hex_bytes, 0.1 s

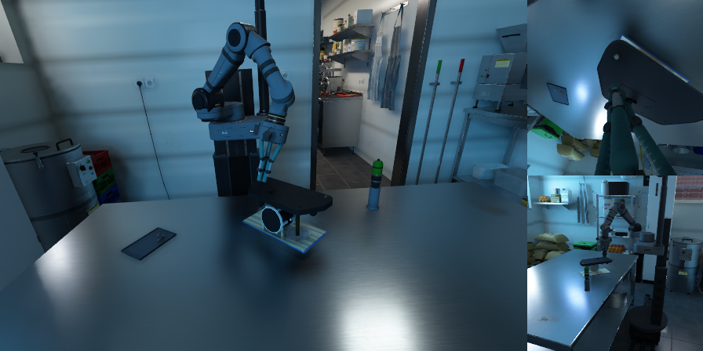R -22 348 844, -28 95 -14, 84 31 45, 6. Base. Camera 512, -2 37 93, 100 5 0

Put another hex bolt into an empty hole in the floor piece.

800808819800800800F81800800800
